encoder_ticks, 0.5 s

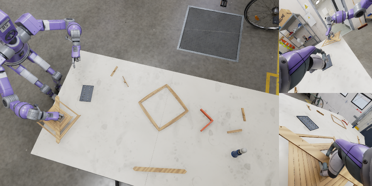R joints 81 33 -21 74 60 -82 -32, 637 -259 63, -2 -2 -100, 74 68 -3, 15, tips 17 26 107, 17 67 108, 7 45 63, -10 44 55. L joints 67 54 -16 114 88 -75 -21, 500 192 164, 11 -18 -98, -52 83 -21, 0, tips 32 -78 95, 29 -110 122, 6 -40 64, -10 -38 59. Torso joints 328. Base. Camera 1494 -302 1689, -25 32 -92, 84 55 -3
2965,2426,1814,2886,2731,1112,1681,15,17,26,107,17,67,108,7,45,63,-10,44,55,2816,2661,1861,3346,3046,1189,1812,0,32,-78,95,29,-110,122,6,-40,64,-10,-38,59,328,0,0,2048

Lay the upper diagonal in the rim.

2964,2427,1815,2886,2732,1112,1680,0,17,33,104,19,60,104,6,45,63,-10,43,56,2817,2660,1861,3347,3044,1189,1814,0,32,-78,95,29,-109,122,6,-40,64,-10,-38,59,328,0,71,2060
